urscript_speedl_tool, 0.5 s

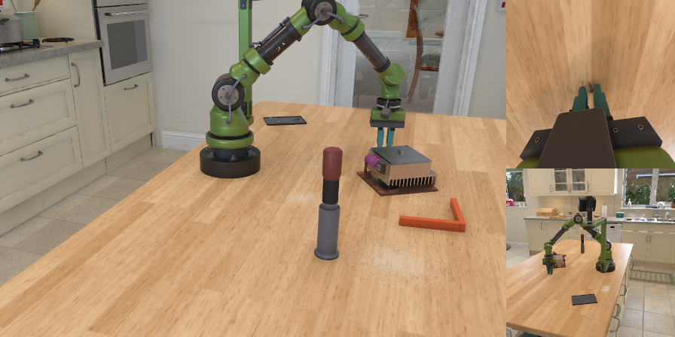R 393 465 1354, 0 100 0, 99 0 -16, 15. Camera 485, 0 36 93, 100 0 0

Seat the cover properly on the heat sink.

speedl(in_tool([-0.042, 0.003, -0.059, -0.01, -0.02, 0.53]), a=5)
rq_move(195)
